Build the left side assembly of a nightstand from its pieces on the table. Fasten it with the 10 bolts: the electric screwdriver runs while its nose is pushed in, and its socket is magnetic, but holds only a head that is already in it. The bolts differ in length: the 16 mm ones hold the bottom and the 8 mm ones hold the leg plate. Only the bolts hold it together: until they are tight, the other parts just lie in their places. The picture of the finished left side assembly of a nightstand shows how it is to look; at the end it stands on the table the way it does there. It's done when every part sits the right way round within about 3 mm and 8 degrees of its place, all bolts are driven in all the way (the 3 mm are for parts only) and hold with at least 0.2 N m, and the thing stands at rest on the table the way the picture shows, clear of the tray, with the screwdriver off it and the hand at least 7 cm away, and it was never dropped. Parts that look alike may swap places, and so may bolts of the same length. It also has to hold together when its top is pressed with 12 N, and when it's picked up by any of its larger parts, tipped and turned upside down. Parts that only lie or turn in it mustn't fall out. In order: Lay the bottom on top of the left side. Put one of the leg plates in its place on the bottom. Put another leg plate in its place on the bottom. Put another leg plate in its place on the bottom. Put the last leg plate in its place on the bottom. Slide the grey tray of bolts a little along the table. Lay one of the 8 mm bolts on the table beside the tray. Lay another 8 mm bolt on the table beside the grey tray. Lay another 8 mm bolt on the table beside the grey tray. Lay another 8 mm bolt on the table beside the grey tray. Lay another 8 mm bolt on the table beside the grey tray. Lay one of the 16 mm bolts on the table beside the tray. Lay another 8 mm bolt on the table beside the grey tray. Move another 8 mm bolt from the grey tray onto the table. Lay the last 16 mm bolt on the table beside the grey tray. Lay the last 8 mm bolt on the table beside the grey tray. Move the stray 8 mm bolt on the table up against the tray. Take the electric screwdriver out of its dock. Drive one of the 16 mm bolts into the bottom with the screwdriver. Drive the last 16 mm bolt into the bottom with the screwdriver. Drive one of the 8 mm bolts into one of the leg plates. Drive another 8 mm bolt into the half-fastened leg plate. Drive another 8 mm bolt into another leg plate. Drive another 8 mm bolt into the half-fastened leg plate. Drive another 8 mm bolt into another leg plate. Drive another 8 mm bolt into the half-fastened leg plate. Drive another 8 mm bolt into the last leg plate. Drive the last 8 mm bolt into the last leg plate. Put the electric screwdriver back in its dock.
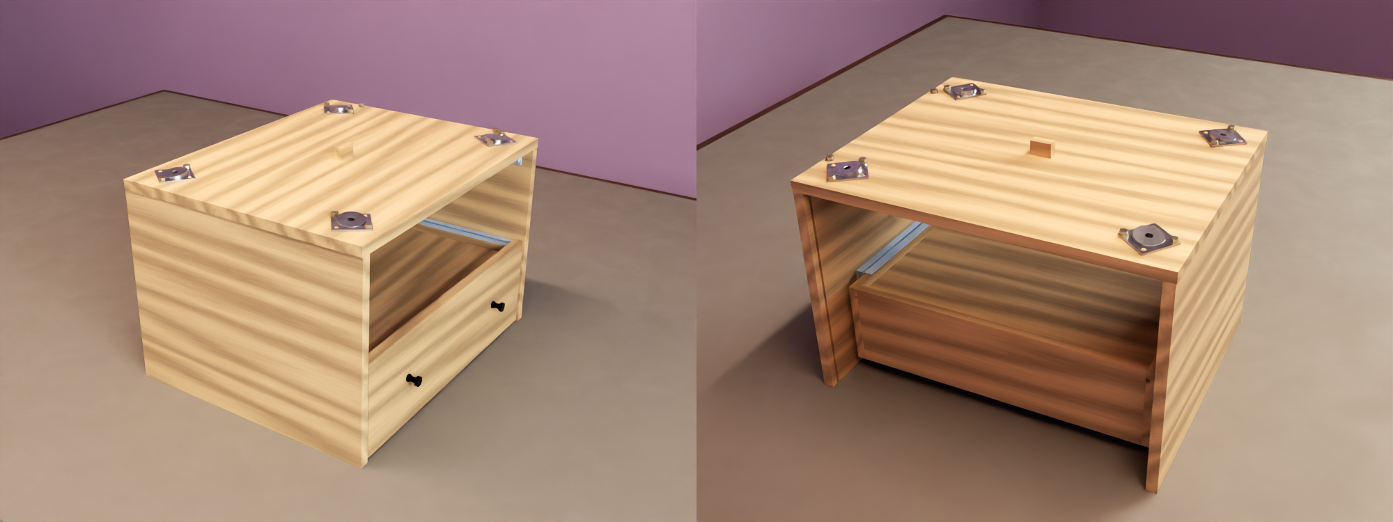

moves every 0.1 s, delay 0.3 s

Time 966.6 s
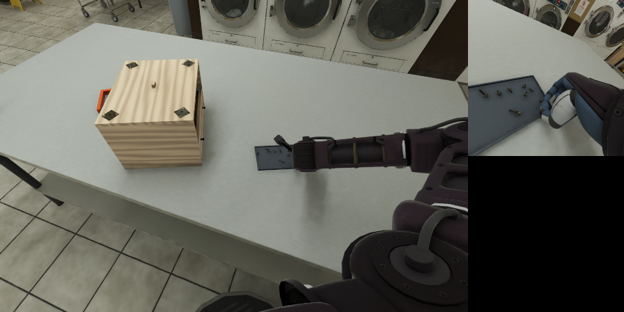C551 R549635356482596522575499566000t515533590i516544591m505537556r492535550l482534545e592561303 E474551

R501499498500470501500
R501499498500470501500
R502500498500470500500t500503498
R501500499500471500500i500497499
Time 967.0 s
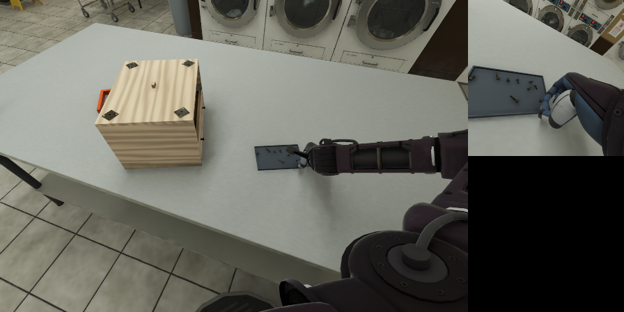C551 R549635355475596512542499591000t514533590i516544591m505537556r492535550l482534545e597556297 E474551

R501500499500473500500
R500499499500476500500t501502499
R500499499500480500500i501497499
R500499499500484500500
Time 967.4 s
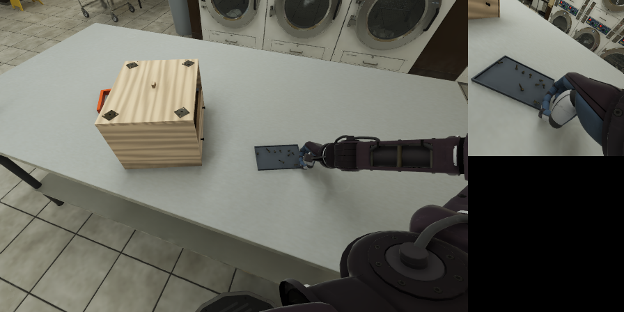C551 R550636354472596500500500600000t514534589i516543591m505537556r492535550l482534545e600553292 E474551

R500499499500485500500
R500500498500485500500
R499500498500483500500t500503499
R498499498500482500500
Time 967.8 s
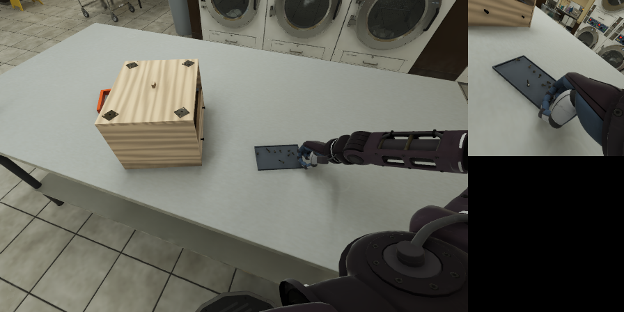C551 R550635353473596492471500596000t515534590i517543591m505537556r492535550l482534545e601552292 E474551

R498499498500480500500
R498499498500476500500i500497498
R499499498500472501500
R499499498501470501500
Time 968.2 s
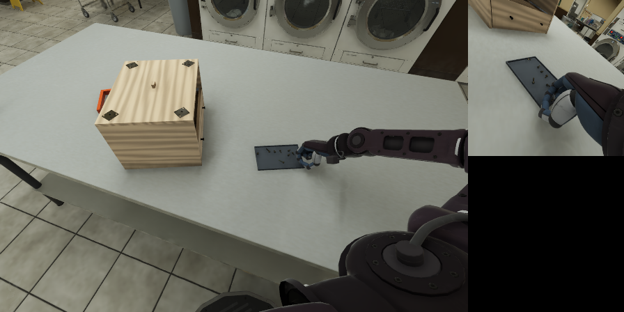C551 R551636352476596485449500586000t515534590i517542591m505537556r492535550l482534545e600553293 E474551

R500499498501470500500
R500499498500470499500
R500500498500470499500e484510519
R500500498500470500500
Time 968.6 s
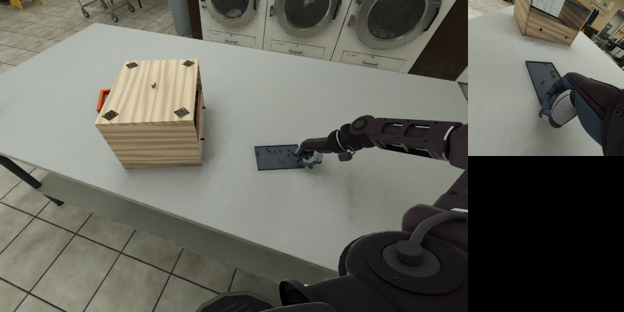C551 R551635351482596478421499561000t514534590i516542591m505537556r492535550l482534545e597557297 E474551

R499499498500472500500
R499502498499478499500
R499504499499485499500
R500507499500492500500
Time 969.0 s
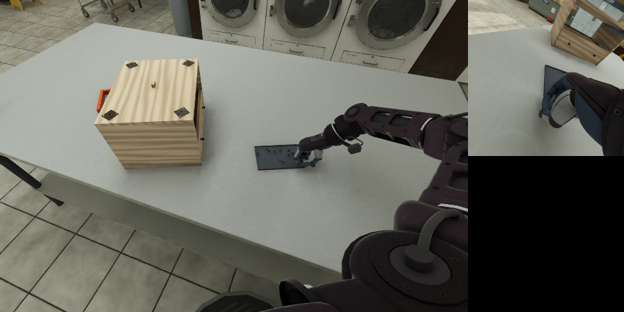C551 R553635350493596473402499522000t514534590i516542591m505537556r492535550l482534545e591561304 E474551

R500509499
R500508498
R499506499500500499500
hold
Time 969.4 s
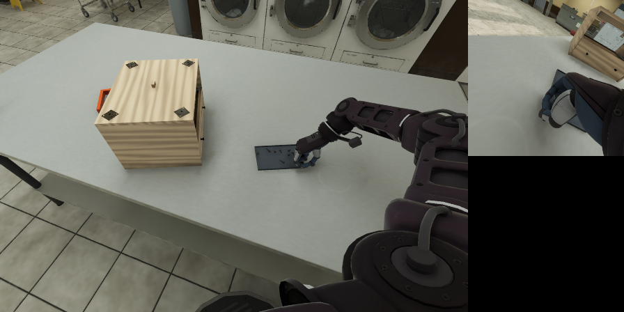C551 R553637350500596472400499498000t514534590i516542591m505537556r492535550l482534545e586564309 E474551

hold
hold
hold
hold
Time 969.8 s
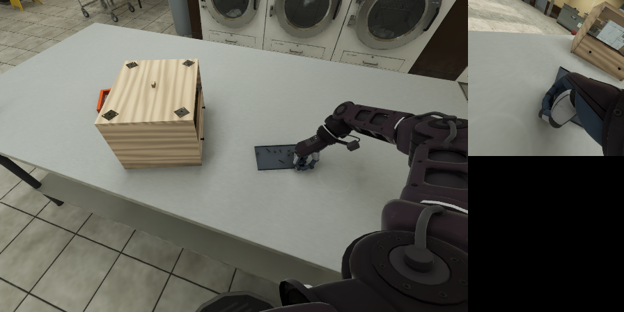C551 R553640350501596472400500498000t514534590i516542591m505537556r492535550l482534545e584566310 E474551

hold
Ri500498498
Rt501500500i500501500m500500502r500500502l500500501
Rt500497500i499504500r500500503
Rt500496501i499506501m500498504r500500503l501498503
Ri499506501m500499504r500500503
Rm500499503l500499502
Ri499504501m500500502l500500501
Ri499504501m500501502r500499501l500500501
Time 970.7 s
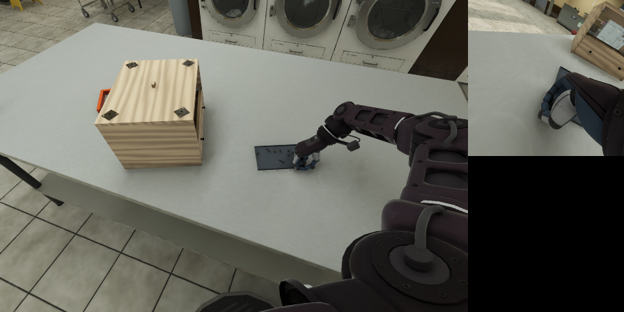C551 R553640350501596472400500498000t514532590i516545591m505536559r492535553l483533547e585566310 E474551

hold
hold
Rl500501501
hold
hold
Ri499501501
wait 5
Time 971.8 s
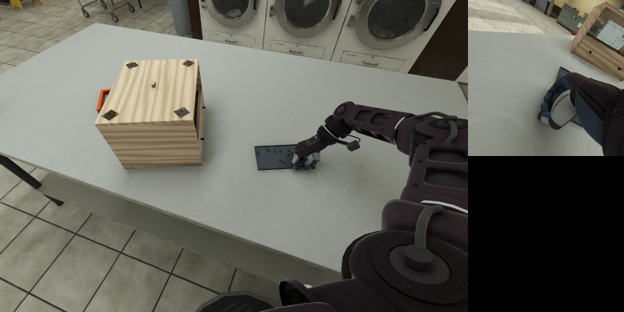C551 R553640350500596472400500497000t514530590i515549592m505537563r492534555l482533550e585566310 E474551

Ri500501500
hold
Ri500500501
Ri499500501
hold
R499501500
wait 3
Ri500501500
hold
hold
R499500500i499501500
R499497500
R499492500t500498500i499502500
R498486504501505499500i499502500
R497481510503511499500i500501500
R495480517506518498500
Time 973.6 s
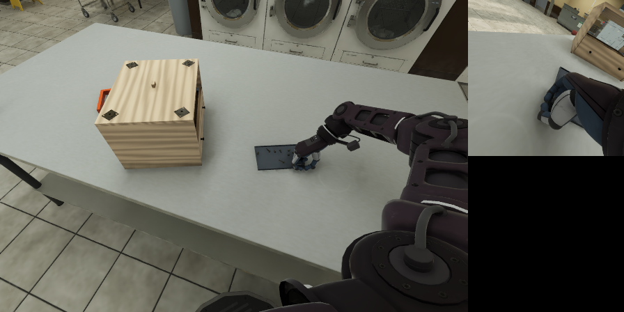C551 R553639350500596472400500497000t514530590i515549592m505537563r492534555l482533550e585565310 E474551

R494480522507524497500
R494479525508526496500
R494479525508527496500
R493478524508527496500
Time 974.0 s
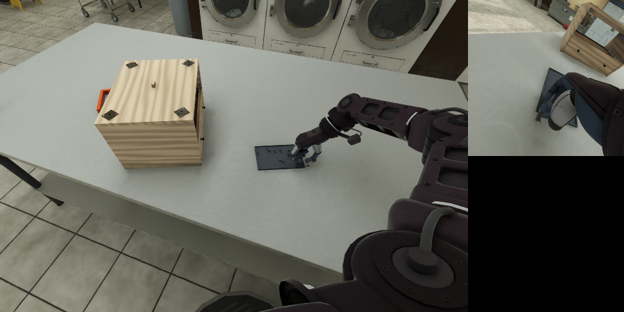C551 R552633354499597476401502512002t514529590i515550592m505537563r492534555l482533550e588561307 E474551

R493478524508526496500
R493478524509526496500
R493479523508525497500
R495485515506517499500
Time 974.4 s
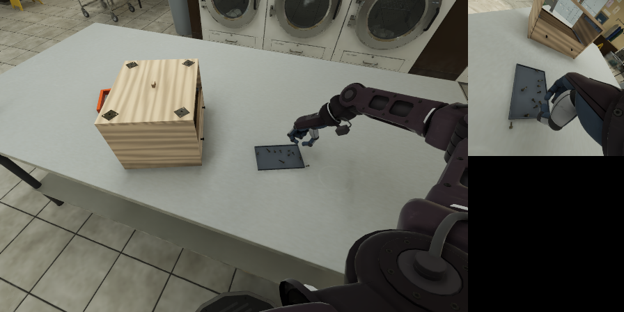C551 R549624365497599488413504549002t514529590i515550592m505537563r492534555l482533550e592557303 E474551

hold
hold
hold
R499499499
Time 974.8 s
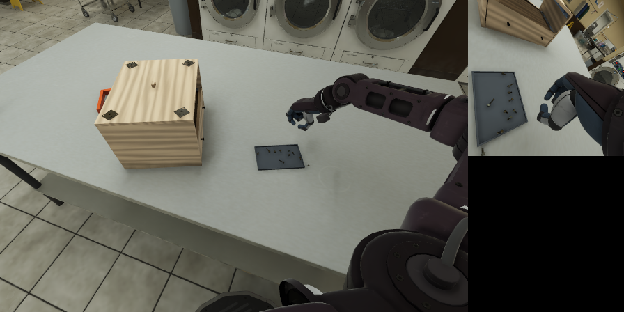C551 R547616375499600499433500575002t514529590i515550592m505537563r492534555l482533550e593554303 E474551

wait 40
R497501499500498500500t500499500i500501500
R487507497500487500500
R477513495500476499500e487505514
R472516494500470499500
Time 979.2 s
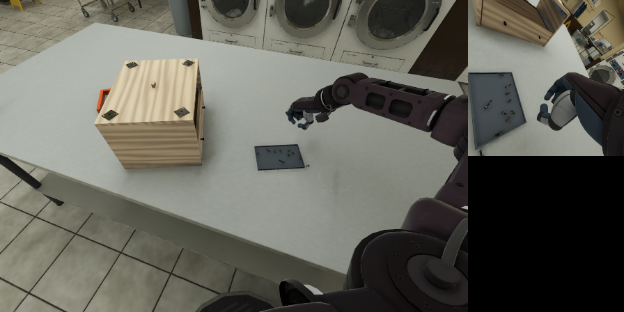C551 R547616375499600500434500575002t514529590i515550592m505537563r492534555l482533550e593554303 E474551

R472516494500469500500
R472517494500469500500
R472517494500470500500
R471516493500470500500
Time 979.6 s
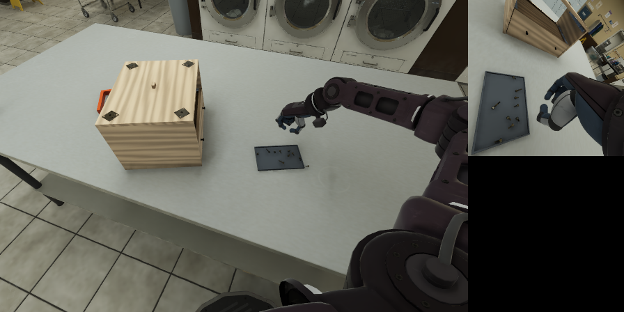C551 R539622374500600499415500553003t514528590i515551592m505537563r492534555l482533550e589557307 E474551

R471516493500470500500e469513519
R473516493500470500500
R476515493501472500500
R483515493501480500500
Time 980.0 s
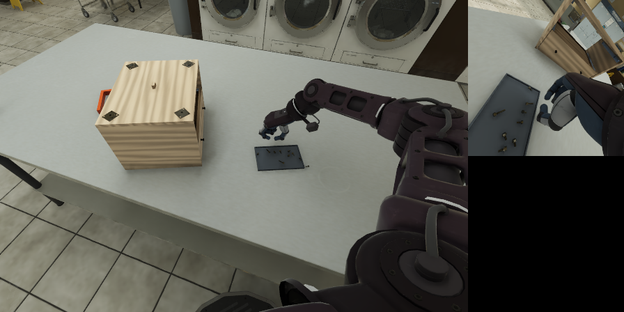C551 R528629371500600499401500512003t514528590i515551592m505537563r492534555l482533550e578564315 E474551

R491512494500489500500
R497507496
hold
hold
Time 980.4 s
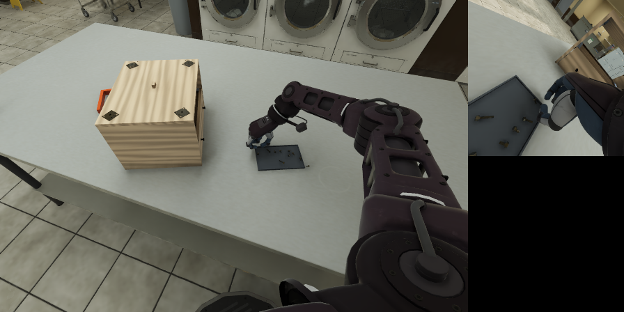C551 R519635368500600499403500474003t514528590i515551592m505537563r492534555l482533550e566569321 E474551

hold
hold
hold
hold
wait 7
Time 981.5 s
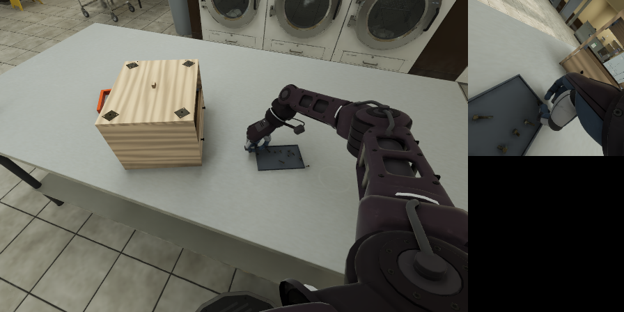C551 R518637368500600499404500471003t514528590i515551592m505537563r492534555l482533550e564570322 E474551

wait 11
R501500496
R503501494
R503503494
R502503497501500500500
R503502499
R505500500
R506499501
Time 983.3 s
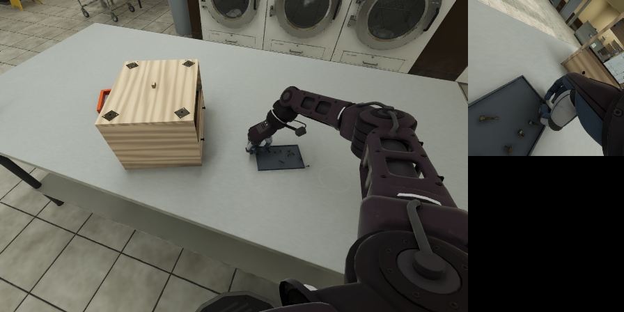C551 R519638366500600499404500471003t514528590i515551592m505537563r492534555l482533550e566570321 E474551

R506499501
R505500501
R505500500
R505499500
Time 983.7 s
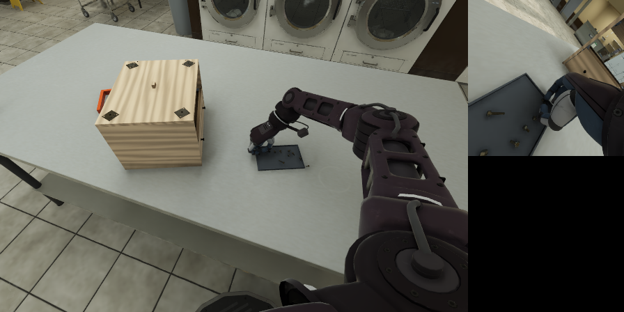C551 R521639367500600500404500471003t514528590i515551592m505537563r492534555l482533550e567570320 E474551

R505498501
R501495502
R498493502t500501500i500499500
R494493505
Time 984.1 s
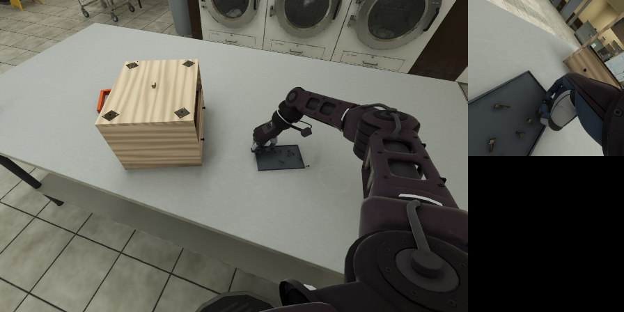C551 R523639367500600500404500471003t514528590i515551592m505537563r492534555l482533550e567570320 E474551

R493494506
R494496504
R497498501
hold
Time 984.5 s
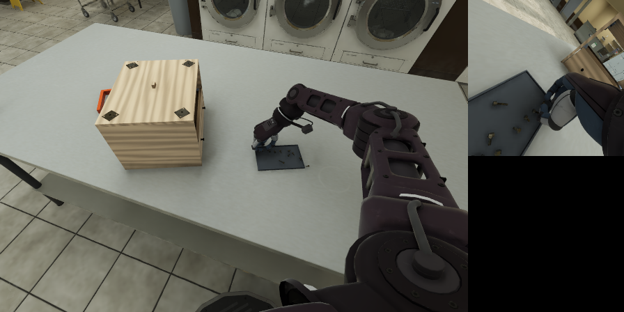C551 R523637369500600500404500471003t514528590i515551592m505537563r492534555l482533550e566570321 E474551

hold
R500499499
hold
hold
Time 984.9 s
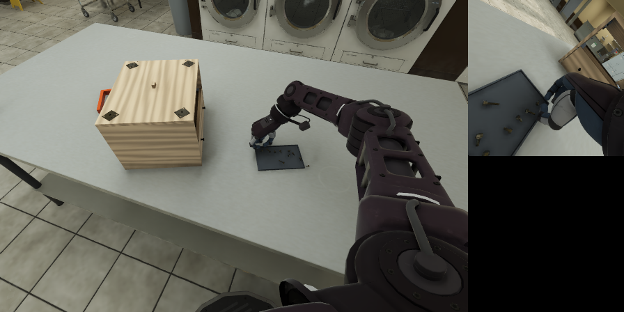C551 R522636370500600500404500471002t514529590i515551592m505537563r492534555l482533550e564570322 E474551

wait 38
R500498499
R500492499e500491501
R499485499e499482501
R499478499e499476501
R499472499e499473500
R500469498e500470500
R500467498e499468500
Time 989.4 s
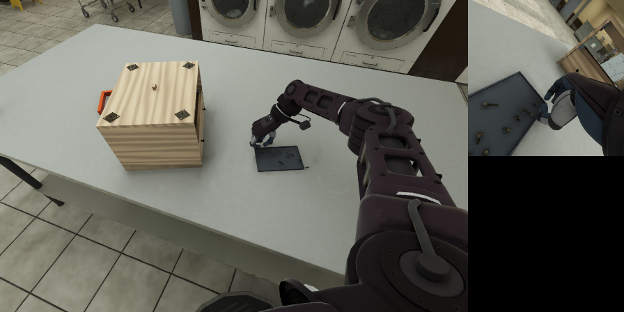C551 R522636370500600500404500471002t514529590i515551592m505537563r492534555l482533550e564569322 E474551

R499467499e497468499
R499471499e496472499
R500476498e496477498
R500482498e496484498
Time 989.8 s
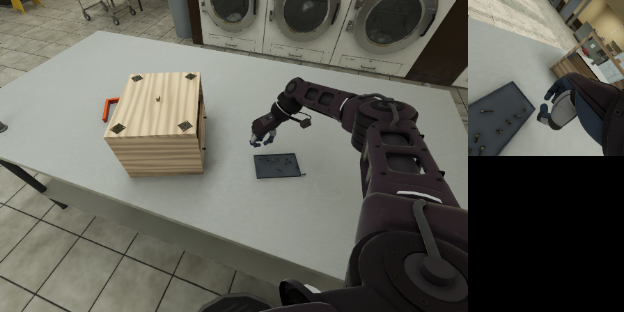C551 R522633370500600500404500471002t514529590i515551592m505537563r492534555l482533550e565566322 E474551

R500491499
hold
R499499499
hold
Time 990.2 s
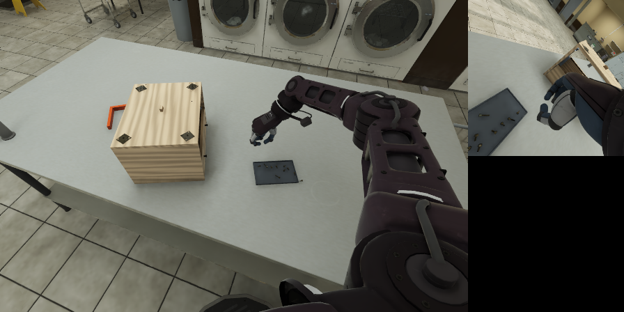C551 R522633370500600500404500471002t514529590i515551592m505537563r492534555l482533550e565566322 E474551

hold
hold
hold
B501499500
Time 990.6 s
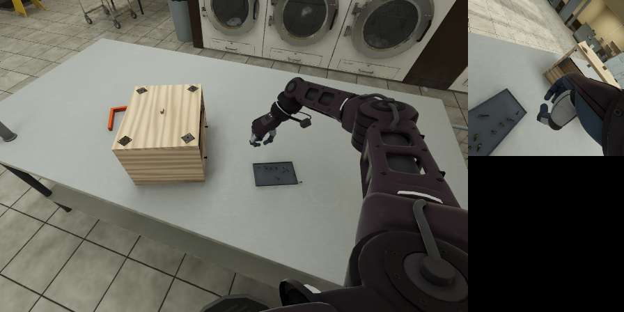C551 R522633370500600500404500471002t514529590i515551592m505537563r492534555l482533550e565567322 E474551

B508494499
B517487499
B521483499
B517486499
hold
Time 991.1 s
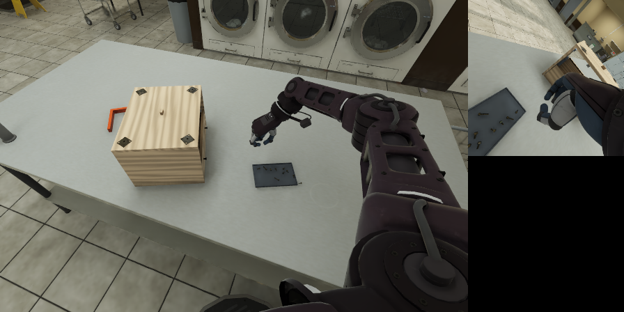C551 R522633371500600500404500471002t514529590i515551592m505537563r492534555l482533550e565567323 E474551

hold
hold
hold
hold
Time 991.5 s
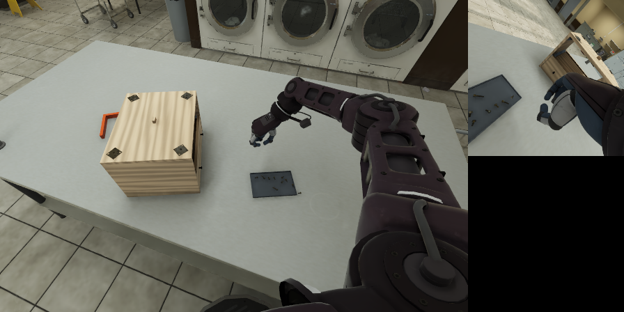C552 R521634369500600499404500471002t514529590i515551592m505537563r492534555l482533550e564566320 E474551

hold
hold
hold
hold
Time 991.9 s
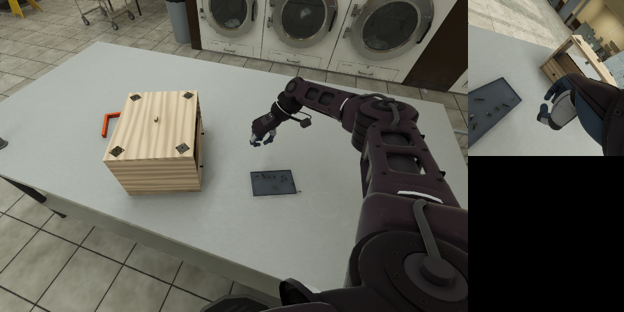C551 R522633370500600500404500471002t514529590i515551592m505537563r492534555l482533550e565567322 E474551

hold
hold
hold
R502503497499504500500
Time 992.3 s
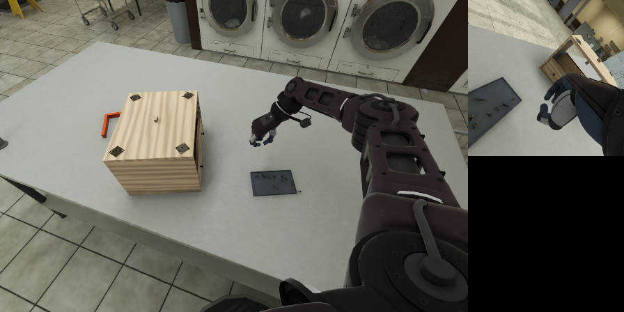C551 R522633370500600500404500471002t514529590i515551592m505537563r492534555l482533550e565567322 E474551

R511513492496514501500
R520523488493524501500
R526527487491529502500
R526527486491530502500
